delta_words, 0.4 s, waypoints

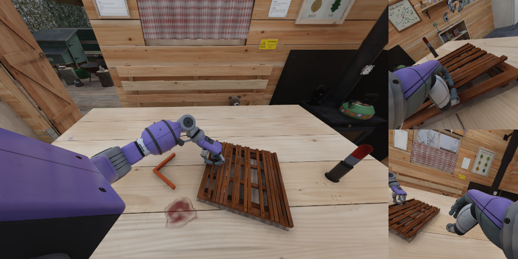R 443 284 37, -29 83 48, 21 -43 88, 22, tips 15 28 124, 23 65 125, 7 65 125, -10 40 66. L 88 475 355, 15 97 -18, -95 19 26, 0, tips 19 -35 106, 19 -57 107, 7 -45 63, -10 -43 55. Base. Head 38 38. Camera 515, 0 62 79, 100 0 0

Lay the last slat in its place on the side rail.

R right 0 close 1t500500500m500500500r500500500 L down 4 cw 3 close 1t501494498i501507495m500500500r500500500
